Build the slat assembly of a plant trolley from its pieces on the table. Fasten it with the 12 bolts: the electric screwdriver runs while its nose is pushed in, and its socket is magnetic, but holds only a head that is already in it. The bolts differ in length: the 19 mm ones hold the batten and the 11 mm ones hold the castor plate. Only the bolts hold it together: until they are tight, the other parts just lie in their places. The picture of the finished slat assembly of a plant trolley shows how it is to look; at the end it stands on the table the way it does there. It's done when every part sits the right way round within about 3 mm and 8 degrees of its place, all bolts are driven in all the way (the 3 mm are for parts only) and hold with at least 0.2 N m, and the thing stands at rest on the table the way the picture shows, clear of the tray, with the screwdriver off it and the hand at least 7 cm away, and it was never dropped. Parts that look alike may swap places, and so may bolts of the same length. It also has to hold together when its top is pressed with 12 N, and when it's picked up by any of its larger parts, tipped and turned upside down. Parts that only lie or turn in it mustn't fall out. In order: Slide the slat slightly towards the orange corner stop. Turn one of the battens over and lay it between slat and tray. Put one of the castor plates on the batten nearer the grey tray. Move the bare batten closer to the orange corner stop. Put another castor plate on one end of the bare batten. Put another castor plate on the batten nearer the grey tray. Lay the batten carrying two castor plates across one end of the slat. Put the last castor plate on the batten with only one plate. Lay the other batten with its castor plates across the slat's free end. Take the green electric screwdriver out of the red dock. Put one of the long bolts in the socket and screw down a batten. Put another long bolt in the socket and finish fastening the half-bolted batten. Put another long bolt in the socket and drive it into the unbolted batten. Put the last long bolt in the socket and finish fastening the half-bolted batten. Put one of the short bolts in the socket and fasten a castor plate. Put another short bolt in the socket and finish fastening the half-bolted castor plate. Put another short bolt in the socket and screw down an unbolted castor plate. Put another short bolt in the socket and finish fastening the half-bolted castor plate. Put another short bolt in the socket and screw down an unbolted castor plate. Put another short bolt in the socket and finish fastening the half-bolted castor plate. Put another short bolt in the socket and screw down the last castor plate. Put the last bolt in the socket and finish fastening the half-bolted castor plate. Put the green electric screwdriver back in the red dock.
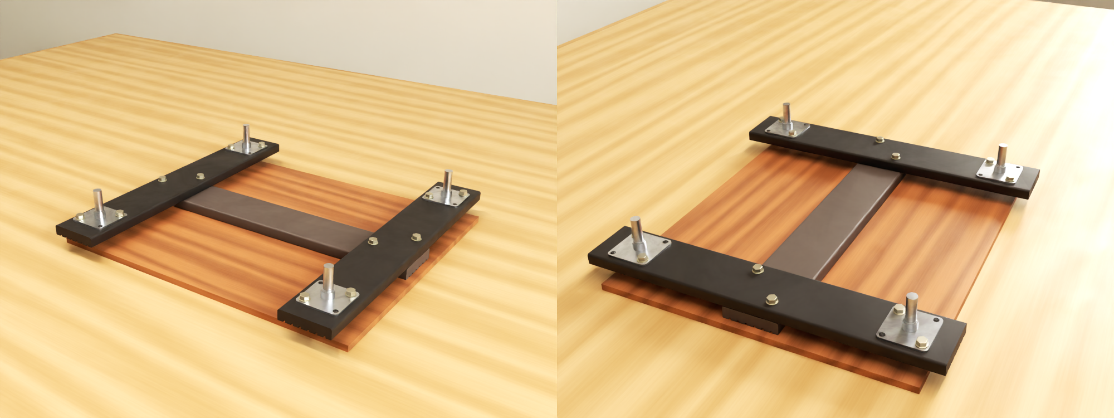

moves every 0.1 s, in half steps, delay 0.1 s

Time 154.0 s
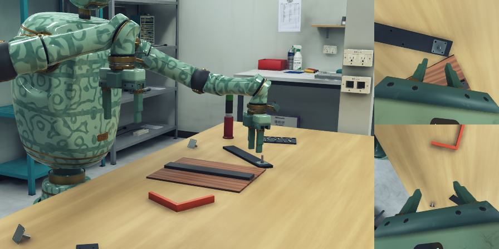C511 R461559579500600499588500453080e394521556 L560605693499600500537500407044e514552749

R516538457500482500500 L483456518
R519550443500476500500 L472442527
R520558433499472498500 L459432533
R521562428499470498500 L449426539
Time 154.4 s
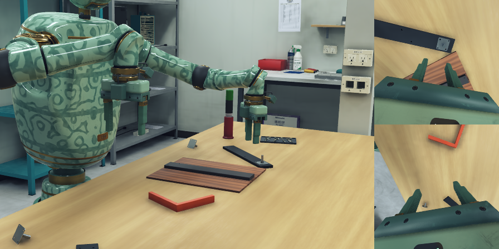C511 R464566571499600500593501464080e395525556 L557597696500600500537500407044e515549755

R522566422499468498500 L444424542
R522566422499468498500 L443426545
R524566421499468498500 L444428547
R524566421497468499500 L444426547
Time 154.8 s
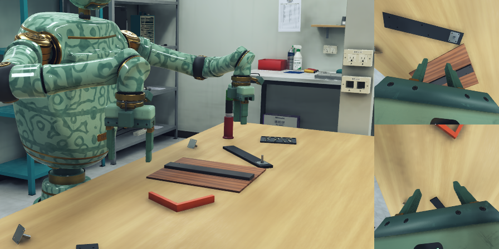C511 R468580556499600501599501486080e397534557 L546581705500600499537499407044e514540768

R523566420497468499500 L444424547
R522560427498472497500 L448430542
R521554435498474497500 L455438538
R519542451496480498500 L466452529
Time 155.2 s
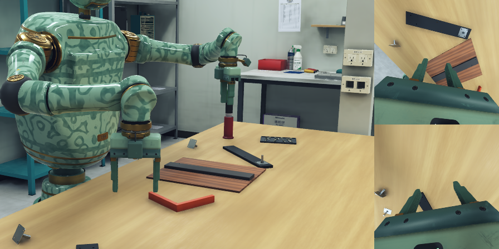C511 R473594540499600501600501508080e404541560 L536566714500600499537499407044e511530780

R513528468497486499500 L474468519
R508514483497492499500 L485484510
hold
L497498502
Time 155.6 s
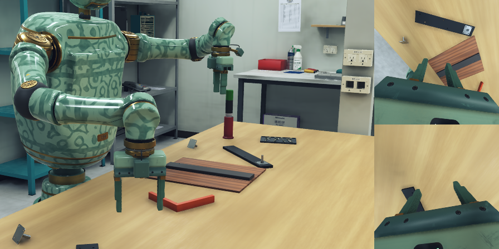C511 R476600532499600501598501519080e411544562 L530559718500600500537500407044e509525784

hold
hold
hold
hold
B500498500
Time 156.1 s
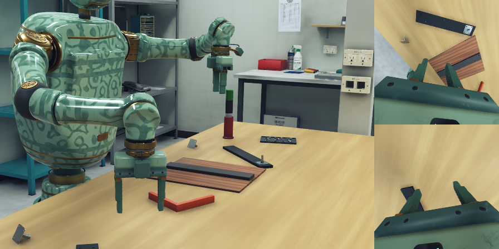C511 R476600532500600500598500520080e410544562 L530559718499600500537500407044e509525784

B500490500
L499498498 B500479500
R497502495502500499500 B500467500
B500456500
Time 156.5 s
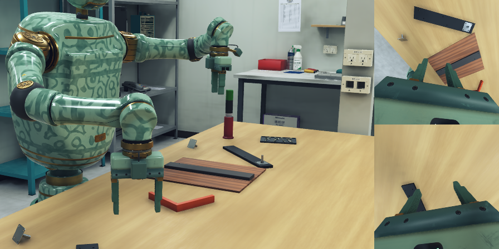C511 R474600527500600499598500520080e409544559 L528559713499600500537500407044e507525781

B500449501
B500444501
B500443501
B500443500
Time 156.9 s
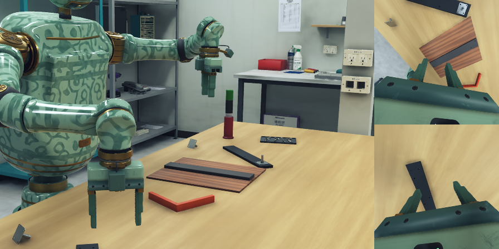C511 R464600507500600500598500520080e400544541 L518559694499600500537500407044e498525763

B500447500
B500453500
B500462501
B500473501
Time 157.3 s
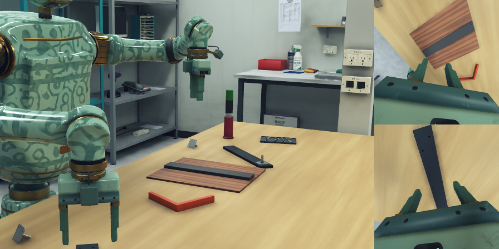C511 R455601488500600500598500520080e390544521 L508559675499600500537500407044e488525743

R500496504 B500485500
hold
hold
hold
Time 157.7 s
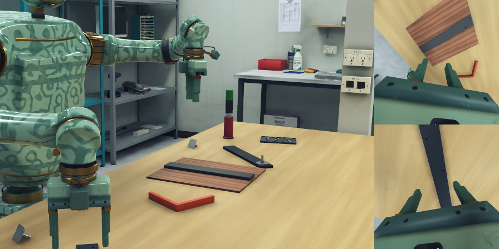C511 R453600484500600500598500520080e387544514 L506559670499600500537500407044e484525737

hold
hold
hold
hold
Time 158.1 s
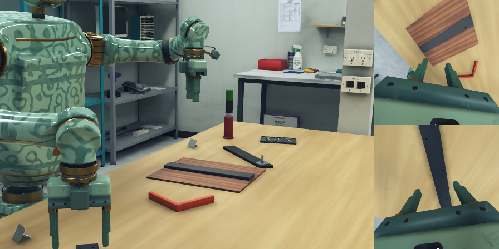C511 R453600484500600500598500520080e387544514 L506559670499600500537500407044e484525737

hold
hold
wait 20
R501504502
R502512503
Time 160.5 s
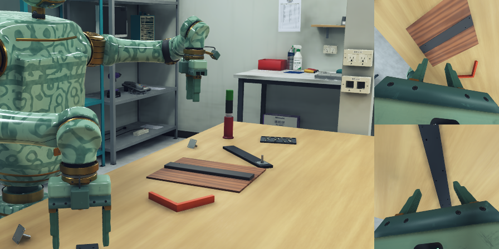C511 R453600484500600500598500520080e387544514 L506559671499600500537500407044e484525737

R504528507
R508542509
R509552511
R508556509500502500500
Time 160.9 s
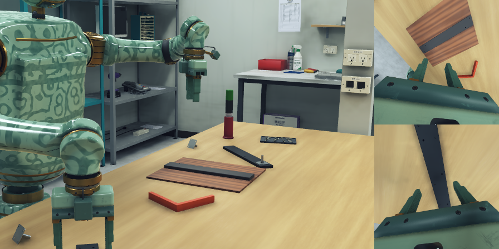C511 R454607486500600500598500520080e388546516 L506559671499600500537500407044e484525737

R504548507
R503540505
R501526502
R498516501
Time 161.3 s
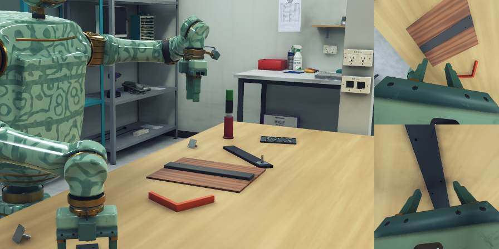C511 R455617487500600500598500519080e391551518 L506559671499600500537500407044e484525737

R497508499
hold
hold
R500498500500500500460
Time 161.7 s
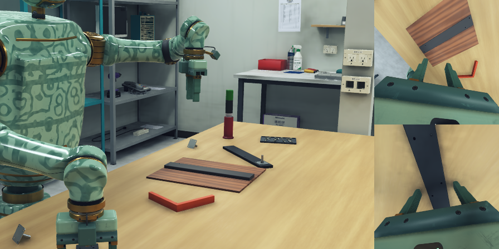C511 R455619487500600500598500519080e391552519 L506559671499600500537500407044e484525737

R500498500500500500460
R501498502500500500460
R498498501500500500490
R498498501500500500490
R498498501500500500490
R500498500
